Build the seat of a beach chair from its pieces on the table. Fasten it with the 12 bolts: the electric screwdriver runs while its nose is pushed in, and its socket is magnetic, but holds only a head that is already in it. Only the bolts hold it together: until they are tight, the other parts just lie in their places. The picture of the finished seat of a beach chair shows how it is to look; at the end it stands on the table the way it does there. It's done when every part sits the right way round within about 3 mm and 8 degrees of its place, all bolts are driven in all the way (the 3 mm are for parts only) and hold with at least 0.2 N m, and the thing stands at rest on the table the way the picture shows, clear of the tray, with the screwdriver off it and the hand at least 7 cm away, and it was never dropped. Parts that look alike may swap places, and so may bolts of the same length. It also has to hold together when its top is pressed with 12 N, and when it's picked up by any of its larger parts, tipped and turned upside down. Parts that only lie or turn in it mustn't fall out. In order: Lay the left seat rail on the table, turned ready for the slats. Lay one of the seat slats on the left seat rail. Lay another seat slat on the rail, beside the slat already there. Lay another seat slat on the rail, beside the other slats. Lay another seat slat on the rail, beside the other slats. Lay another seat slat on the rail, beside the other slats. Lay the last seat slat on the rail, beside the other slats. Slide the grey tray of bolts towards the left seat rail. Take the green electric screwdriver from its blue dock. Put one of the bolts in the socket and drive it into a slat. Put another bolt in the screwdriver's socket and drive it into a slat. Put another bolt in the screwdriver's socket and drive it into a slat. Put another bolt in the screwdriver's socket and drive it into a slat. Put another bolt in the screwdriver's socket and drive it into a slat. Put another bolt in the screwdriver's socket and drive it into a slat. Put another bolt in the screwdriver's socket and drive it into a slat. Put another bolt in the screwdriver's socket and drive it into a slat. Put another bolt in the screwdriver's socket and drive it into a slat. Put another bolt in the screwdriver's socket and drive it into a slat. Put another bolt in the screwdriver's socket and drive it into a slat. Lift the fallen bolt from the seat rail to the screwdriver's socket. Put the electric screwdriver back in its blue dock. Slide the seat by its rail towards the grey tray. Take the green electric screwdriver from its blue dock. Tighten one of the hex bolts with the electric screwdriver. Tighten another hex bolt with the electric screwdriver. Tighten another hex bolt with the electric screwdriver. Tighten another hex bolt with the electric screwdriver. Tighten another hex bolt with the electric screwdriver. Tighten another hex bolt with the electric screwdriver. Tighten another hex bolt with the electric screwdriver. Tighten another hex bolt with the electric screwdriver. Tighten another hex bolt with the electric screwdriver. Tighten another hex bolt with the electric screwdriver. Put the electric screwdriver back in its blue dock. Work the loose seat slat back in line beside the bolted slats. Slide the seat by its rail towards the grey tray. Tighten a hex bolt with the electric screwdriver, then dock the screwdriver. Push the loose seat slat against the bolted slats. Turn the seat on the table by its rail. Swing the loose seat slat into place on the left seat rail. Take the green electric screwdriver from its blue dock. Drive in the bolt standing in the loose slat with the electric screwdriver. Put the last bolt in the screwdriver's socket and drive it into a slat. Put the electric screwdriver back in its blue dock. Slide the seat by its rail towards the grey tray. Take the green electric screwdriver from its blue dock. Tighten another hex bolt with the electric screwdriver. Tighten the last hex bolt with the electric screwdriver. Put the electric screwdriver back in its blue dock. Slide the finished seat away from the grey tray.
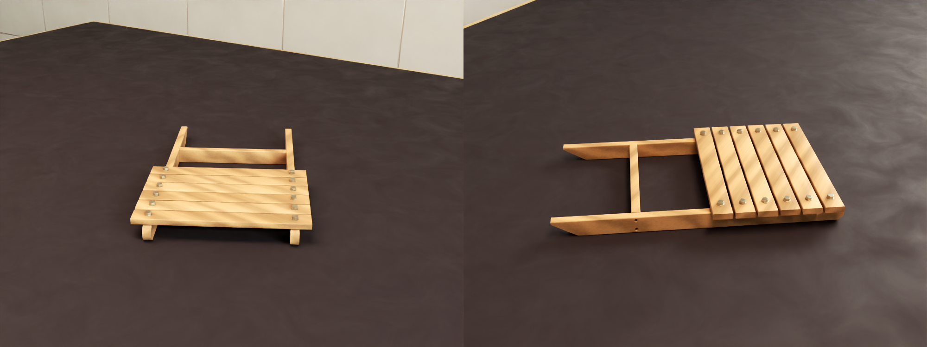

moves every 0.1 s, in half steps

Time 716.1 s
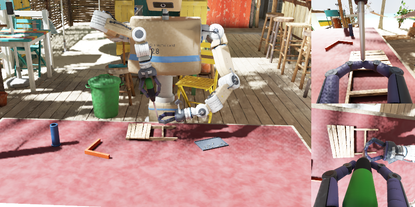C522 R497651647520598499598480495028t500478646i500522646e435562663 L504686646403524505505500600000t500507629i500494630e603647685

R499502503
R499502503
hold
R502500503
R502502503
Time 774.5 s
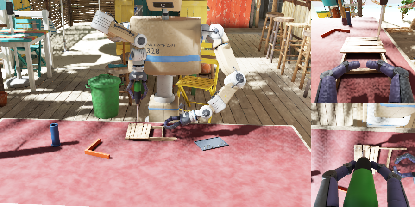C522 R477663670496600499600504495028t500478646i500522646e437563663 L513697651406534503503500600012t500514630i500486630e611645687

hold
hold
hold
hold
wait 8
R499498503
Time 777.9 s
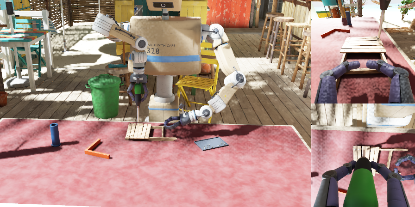C522 R478666670496600499600504495028t500478646i500522646e438566662 L513697651406534503503500600012t500514630i500486630e611645687

hold
R499500503
hold
R501498502
R501498502
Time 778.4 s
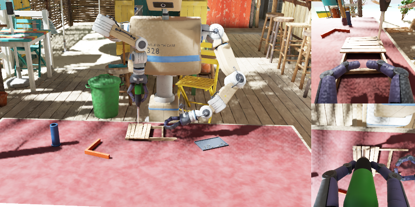C522 R478667670496600499600504495028t500478646i500522646e438566661 L513697651406534503503500600012t500514630i500486630e611645687

R500500504
R499500503
hold
R499498503
hold
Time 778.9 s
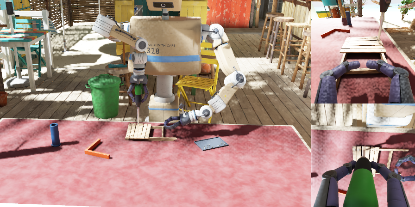C522 R478667671496600499600504495028t500478646i500522646e438567661 L513697651406534503503500600012t500514630i500486630e611645687

hold
hold
hold
hold
hold
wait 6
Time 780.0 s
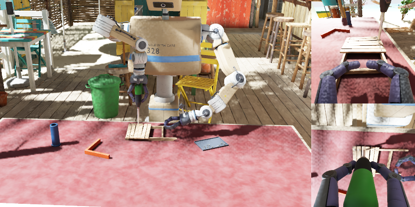C522 R478667671496600499600504495028t500478646i500522646e438567661 L513697651406534503503500600012t500514630i500486630e611645687

R497500502
R495500503
R495502503
R495502503
R495504503
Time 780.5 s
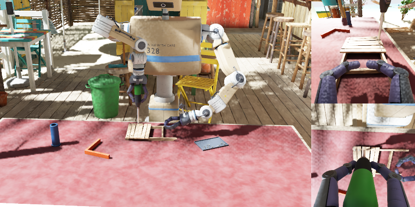C522 R478668671497600499600503495028t500478646i500522646e438567661 L513697651406534503503500600012t500514630i500486630e611645687

R497504502
R497506502
hold
R499500503
hold
L499498503
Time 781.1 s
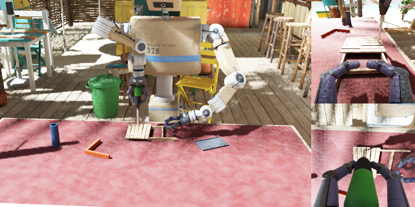C522 R477669671496600499600504495028t500478646i500522646e438568661 L513697651406534503503500600012t500514630i500486630e611645687

R499498503
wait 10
R499500503
R499504503
hold
R499504503
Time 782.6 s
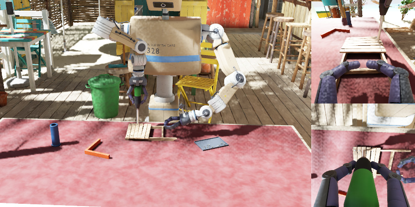C522 R477670671496600499600504495028t500478646i500522646e438569661 L513697651406534503503500600012t500514630i500486630e611645687

hold
hold
R500502500
hold
R499504503
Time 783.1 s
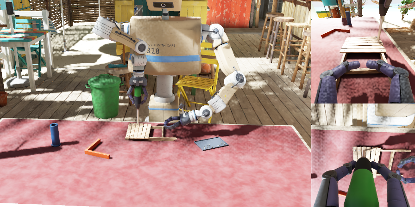C522 R478670671496600499600504495028t500478646i500522646e438569661 L513697651406534503503500600012t500514630i500486630e611645687

hold
hold
hold
hold
hold
